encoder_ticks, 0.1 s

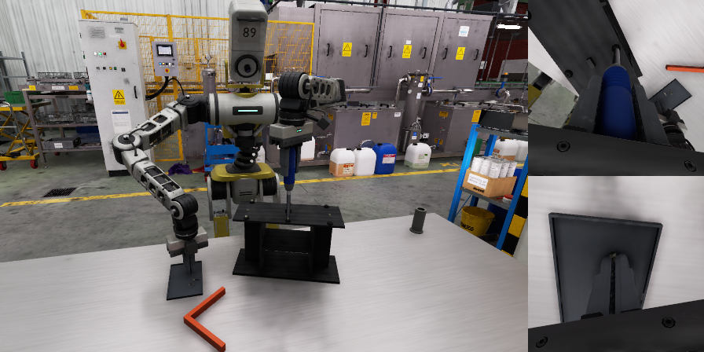R joints 66 43 -97 83 74 -65 26, 460 -244 15, 0 0 -100, -32 95 0, 2. L joints 105 6 -96 54 106 -96 78, 541 35 341, -2 0 -100, 50 -86 -1, 29. Torso joints 450. Base. Camera 1197 -186 570, -92 21 -34, 22 97 1
2800,2537,948,2990,2892,1303,2340,2,3244,2116,951,2659,3252,960,2933,29,450,0,0,2048

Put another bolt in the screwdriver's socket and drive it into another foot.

2800,2537,948,2989,2892,1304,2339,0,3241,2116,951,2660,3250,963,2934,0,451,0,0,2048
